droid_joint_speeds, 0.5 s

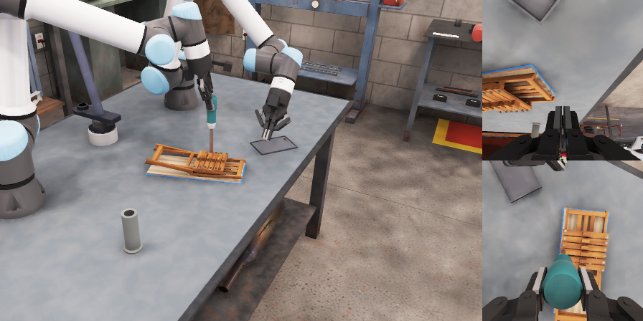R joints 41 8 104 127 93 15, 418 53 226, 21 11 -97, 43 -90 -1, 34. L joints -2 18 116 134 50 92, 581 149 109, 1 -65 -76, 100 6 -3, 2. Camera 1077 -1069 772, -38 78 -51, 89 45 3

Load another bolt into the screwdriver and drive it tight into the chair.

[-0.08, -0.10, 0.12, 0.11, -0.11, -0.06, 1.00, 0.00, 0.00, 0.00, 0.00, 0.00, 0.00, 1.00]
